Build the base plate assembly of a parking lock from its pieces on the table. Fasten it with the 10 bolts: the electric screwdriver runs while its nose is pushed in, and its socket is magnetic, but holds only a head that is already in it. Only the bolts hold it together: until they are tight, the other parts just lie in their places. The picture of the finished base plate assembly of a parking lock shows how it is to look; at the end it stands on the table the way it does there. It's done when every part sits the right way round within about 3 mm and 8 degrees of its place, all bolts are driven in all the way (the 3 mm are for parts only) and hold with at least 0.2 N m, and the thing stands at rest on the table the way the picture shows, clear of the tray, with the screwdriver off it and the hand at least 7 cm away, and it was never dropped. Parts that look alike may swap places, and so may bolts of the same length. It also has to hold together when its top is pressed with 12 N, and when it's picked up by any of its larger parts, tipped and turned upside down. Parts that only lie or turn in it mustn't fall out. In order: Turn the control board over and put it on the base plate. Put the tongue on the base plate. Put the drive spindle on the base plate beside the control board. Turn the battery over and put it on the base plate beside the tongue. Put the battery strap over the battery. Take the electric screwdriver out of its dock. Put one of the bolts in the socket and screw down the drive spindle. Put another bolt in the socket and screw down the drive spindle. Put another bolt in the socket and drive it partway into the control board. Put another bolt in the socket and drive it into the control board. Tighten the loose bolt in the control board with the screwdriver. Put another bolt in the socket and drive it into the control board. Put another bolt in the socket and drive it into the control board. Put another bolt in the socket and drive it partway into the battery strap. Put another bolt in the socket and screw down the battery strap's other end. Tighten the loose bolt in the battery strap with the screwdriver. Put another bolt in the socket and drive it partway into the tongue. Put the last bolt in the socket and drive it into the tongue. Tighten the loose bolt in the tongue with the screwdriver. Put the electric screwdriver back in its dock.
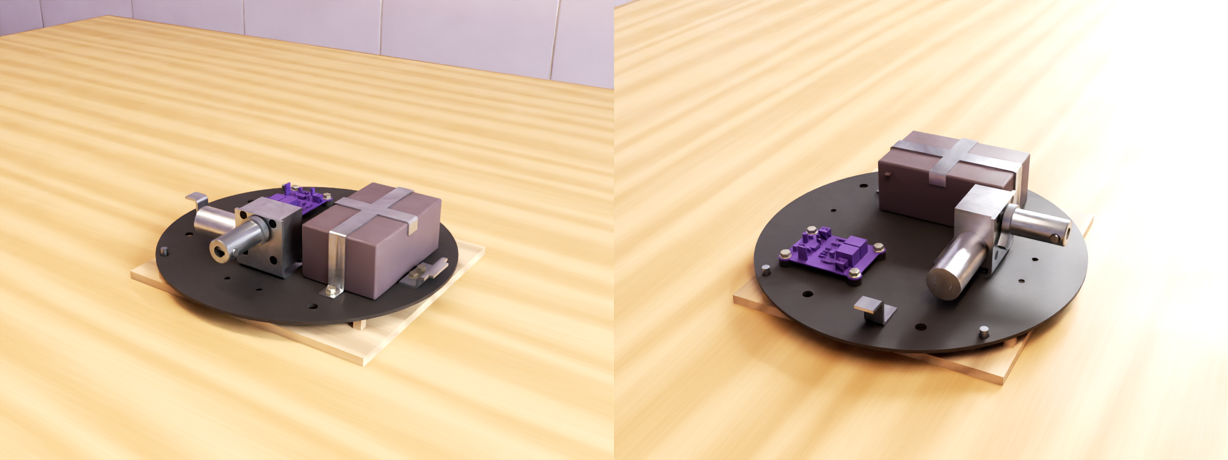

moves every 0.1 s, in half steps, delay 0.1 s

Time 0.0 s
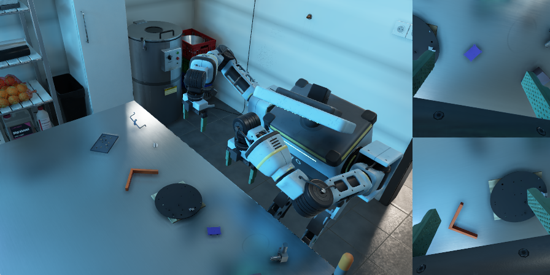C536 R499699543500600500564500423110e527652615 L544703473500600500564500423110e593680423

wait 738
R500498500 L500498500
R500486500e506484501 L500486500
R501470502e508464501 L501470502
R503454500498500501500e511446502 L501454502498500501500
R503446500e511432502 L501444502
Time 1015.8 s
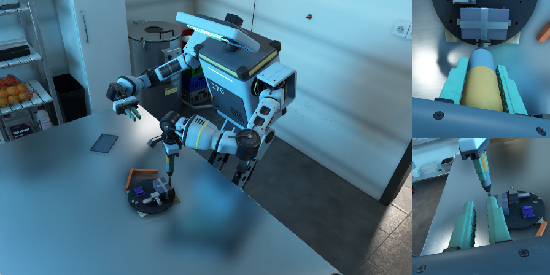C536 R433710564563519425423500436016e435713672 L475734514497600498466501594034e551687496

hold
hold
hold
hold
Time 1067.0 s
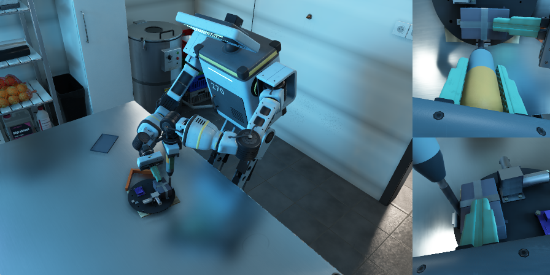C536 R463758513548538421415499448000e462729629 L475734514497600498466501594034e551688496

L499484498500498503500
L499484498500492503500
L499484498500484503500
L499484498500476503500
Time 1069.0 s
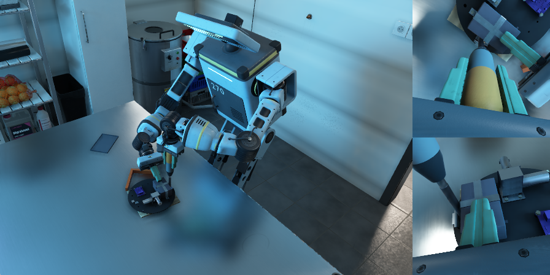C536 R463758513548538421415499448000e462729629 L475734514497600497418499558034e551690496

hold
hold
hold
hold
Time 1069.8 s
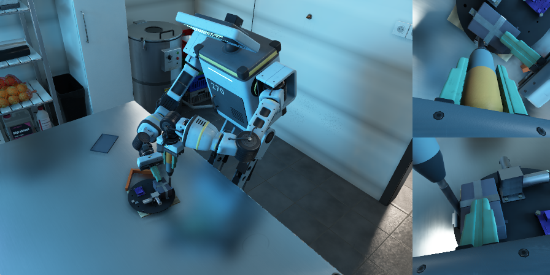C536 R463758513548538421415499448000e462729629 L475734514497600497418499558034e551690496

hold
hold
hold
hold
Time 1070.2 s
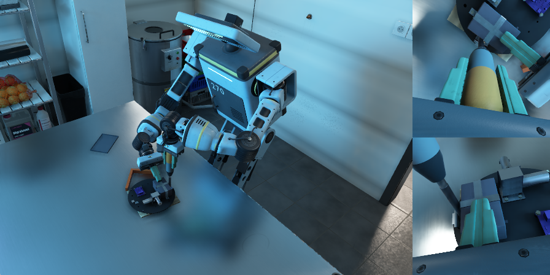C536 R463758513548538421415499448000e462729629 L475734514497600497418499558034e551690496

hold
hold
hold
hold
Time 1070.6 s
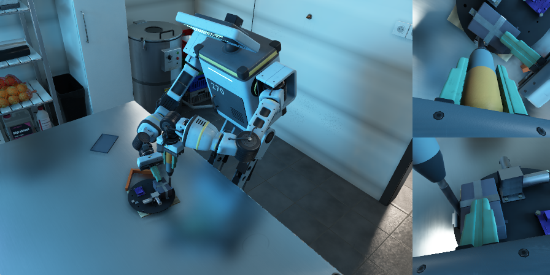C536 R463758513548538421415499448000e462729629 L475734514497600497418499558034e551690496

hold
hold
hold
hold
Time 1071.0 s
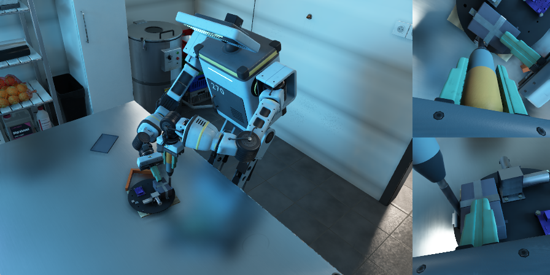C536 R463758513548538421415499448000e462729629 L475734514497600497418499558034e551690496

hold
hold
hold
hold
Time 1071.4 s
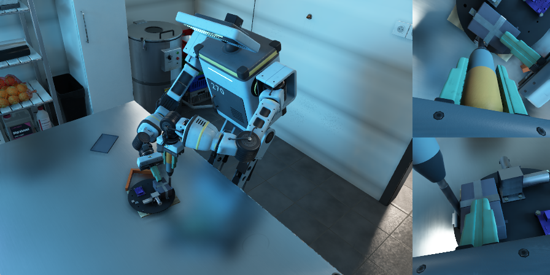C536 R463758513548538421415499448000e462729629 L475734514497600497418499558034e551690496

hold
hold
hold
hold
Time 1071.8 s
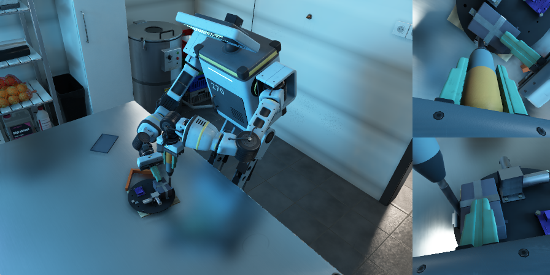C536 R463758513548538421415499448000e462729629 L475734514497600497418499558034e551690496

hold
hold
hold
hold
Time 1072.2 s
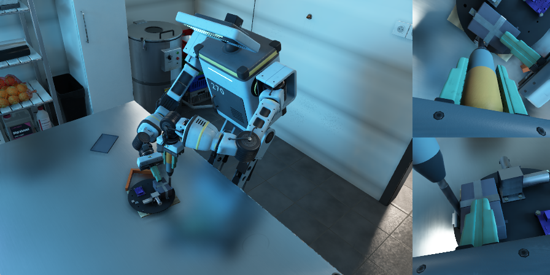C536 R463758513548538421415499448000e462729629 L475734514497600497418499558034e551690496

hold
hold
hold
hold
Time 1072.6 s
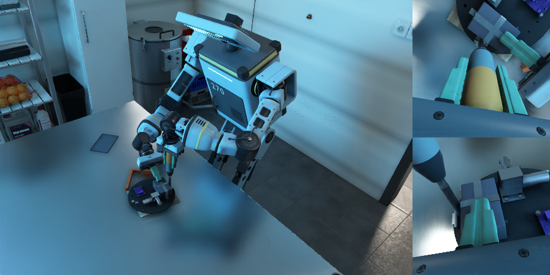C536 R463758513548538421415499448000e462729629 L475734514497600497418499558034e551690496

hold
L500486500
L500488500
L500492500
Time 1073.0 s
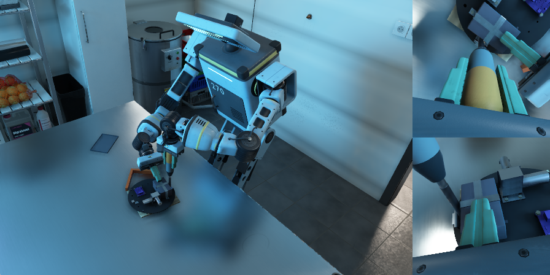C536 R463758513548538421415499448000e462729629 L475734514497600497418499558034e551690496

L500494500500500503500
hold
L500496500
hold
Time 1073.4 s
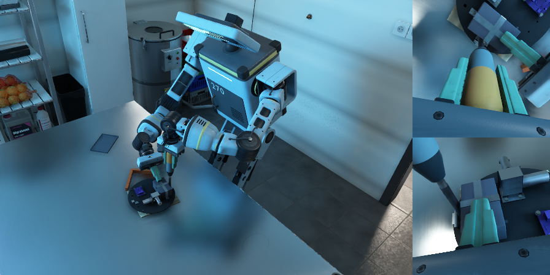C536 R463758513548538421415499448000e462729629 L475734514496600497418499558034e551690496

L498496501500500503500
hold
hold
hold
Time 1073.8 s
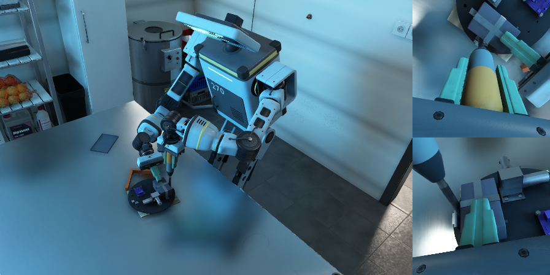C536 R463758513548538421415499448000e462729629 L475734514496600497418499558034e551690496

hold
hold
hold
hold
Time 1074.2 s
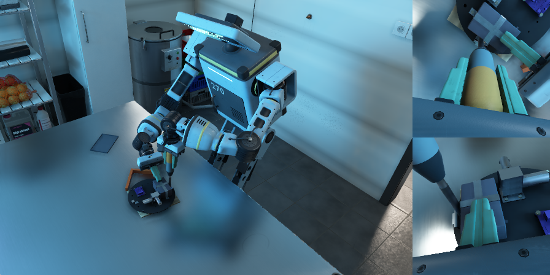C536 R464758513548538421415499448000e462729629 L475734514496600497418499558034e551690496

hold
hold
hold
L499500498
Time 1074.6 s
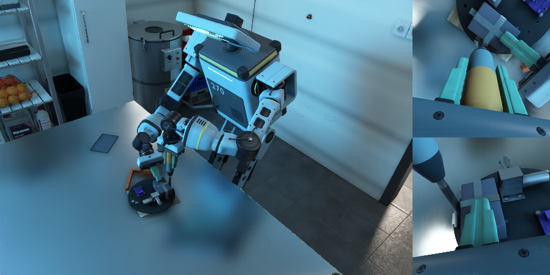C536 R464758513548538421415499448000e462729629 L475734514496600497418499558034e551690496

L499506498
L499512498
L497518500
hold
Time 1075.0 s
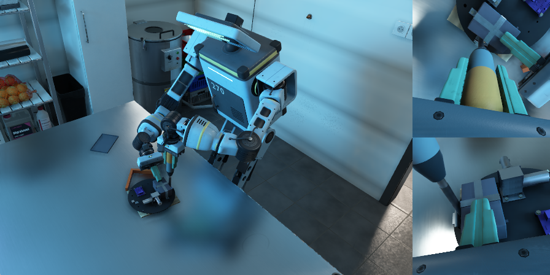C536 R464758513548538421415499448000e462729629 L475734514496600497418499558034e551691496

L499514498
hold
L500514500
hold
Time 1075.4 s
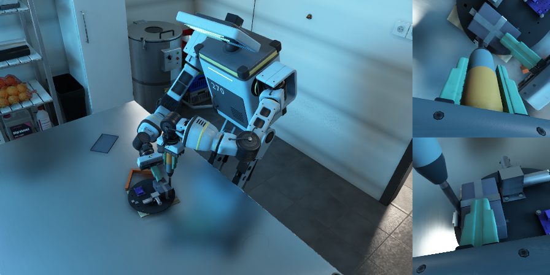C536 R464758513548538421415499448000e462729629 L475735514497600497418499557034e551691497

L499516498
hold
hold
hold
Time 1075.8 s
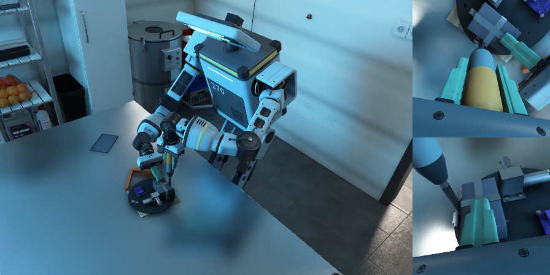C536 R464758513548538421415499448000e462729629 L475735514496600497418499557034e551691497

hold
hold
hold
hold
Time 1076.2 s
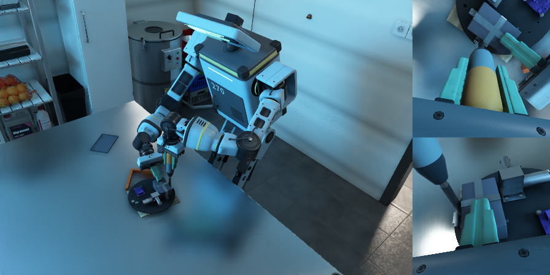C536 R464758513548538421415499448000e462729629 L475735514496600497418499558034e551691497

hold
hold
hold
hold
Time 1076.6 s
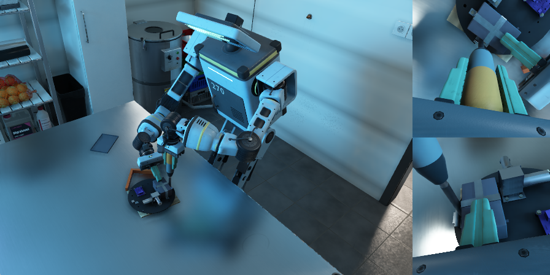C536 R464758513548538421415499448000e462729629 L475735514496600497418499558034e551691497

hold
hold
hold
Le502538513
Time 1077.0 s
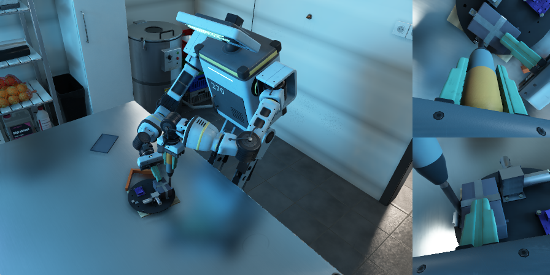C536 R464758513548538421415499448000e462729629 L475735514496600497418499558034e551691497

hold
hold
L499516498
hold
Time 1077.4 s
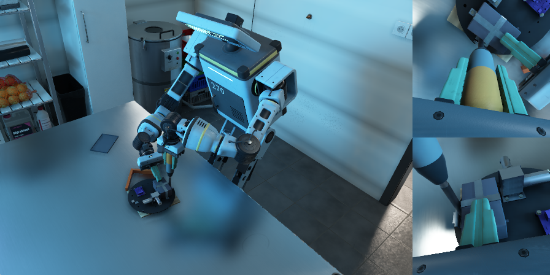C536 R464758513548538421415499448000e462729629 L475735514496600497418499558034e551695498

hold
hold
hold
hold
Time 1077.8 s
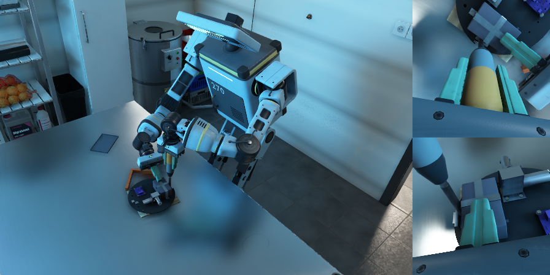C536 R464758513548538421415499448000e462729629 L475735514496600497418499558034e551695498

hold
hold
hold
hold
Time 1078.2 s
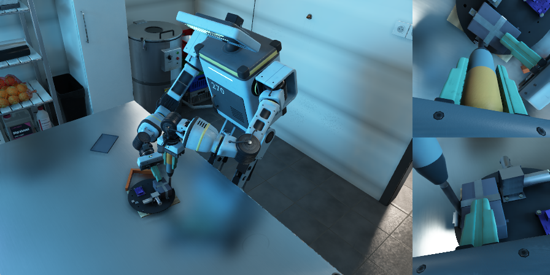C536 R464758513548538421415499448000e462729629 L475735514496600497418499558034e551695498

hold
hold
hold
hold
